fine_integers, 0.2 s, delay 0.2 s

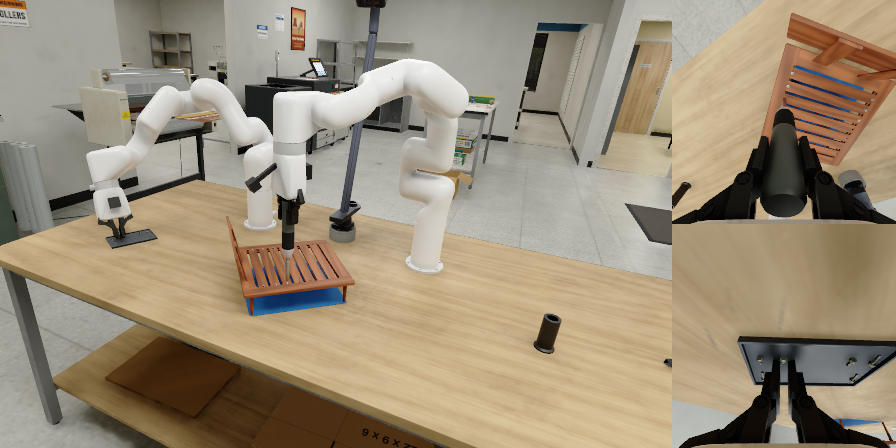R 429 -664 32, 14 35 -93, -92 39 0, 8. L 498 57 279, 1 0 -100, -50 -87 0, 32. Camera 1315 540 646, -85 -37 -38, -42 91 5
42864,-66441,3180,-15472,23408,3057,799,49813,5703,27872,30338,-8140,152,3182

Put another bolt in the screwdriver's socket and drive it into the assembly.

42825,-66463,3080,-15470,23405,3059,301,49852,5601,27712,30335,-8139,154,0
